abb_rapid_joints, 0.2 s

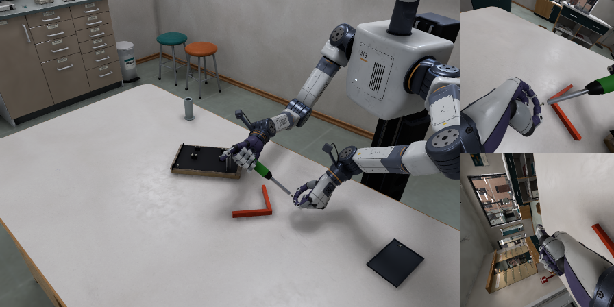R joints 31 1 -33 83 49 -20 112, 664 116 238, 29 82 48, 78 9 -62, 0, tips 54 100 78, 22 35 62, 5 29 63, -11 30 68, -28 41 75. L joints 89 49 -134 125 2 -65 -168, 512 176 61, 51 -60 -62, -60 -76 24, 0, tips 18 -40 106, 20 -53 107, 6 -45 63, -10 -43 56, -22 -41 51. Torso joints 663. Base. Camera 1034 867 856, -32 -74 -59, -92 39 0
T_ROB_R: MoveAbsJ [30.9,0.7,-33.4,82.7,49.3,-20.2,112.3], vmax, fine, tool0;
T_ROB_R: g_MoveTo 0.0;
T_ROB_R: Set_thumb [54.1,100.4,77.8];
T_ROB_R: Set_index [22.3,34.5,61.6];
T_ROB_R: Set_middle [5.4,28.9,62.6];
T_ROB_R: Set_ring [-10.7,30.1,68.2];
T_ROB_R: Set_little [-28.0,40.8,74.7];
T_ROB_L: MoveAbsJ [89.3,48.8,-134.2,125.0,2.0,-65.0,-168.1], vmax, fine, tool0;
T_ROB_L: g_MoveTo 0.0;
T_ROB_L: Set_thumb [17.8,-39.9,105.5];
T_ROB_L: Set_index [19.6,-52.8,107.2];
T_ROB_L: Set_middle [6.4,-44.7,62.9];
T_ROB_L: Set_ring [-10.0,-42.8,55.8];
T_ROB_L: Set_little [-21.7,-41.5,50.9];
Set_torso [662.6];
Set_base [0.0,0.0,0.0];

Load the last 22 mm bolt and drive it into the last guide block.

T_ROB_R: MoveAbsJ [30.8,0.5,-33.1,82.9,48.8,-20.8,112.7], vmax, fine, tool0;
T_ROB_R: Set_index [22.5,35.5,60.7];
T_ROB_R: Set_middle [5.5,32.0,58.7];
T_ROB_R: Set_ring [-10.9,32.2,64.2];
T_ROB_R: Set_little [-28.0,40.9,72.7];
T_ROB_L: MoveAbsJ [90.2,48.6,-133.9,124.9,3.1,-64.5,-168.7], vmax, fine, tool0;
T_ROB_L: Set_thumb [18.1,-43.4,103.8];
T_ROB_L: Set_index [19.9,-49.6,105.5];
T_ROB_L: Set_middle [6.4,-44.6,63.1];
T_ROB_L: Set_ring [-10.2,-43.0,55.4];
T_ROB_L: Set_little [-21.2,-41.2,51.1];
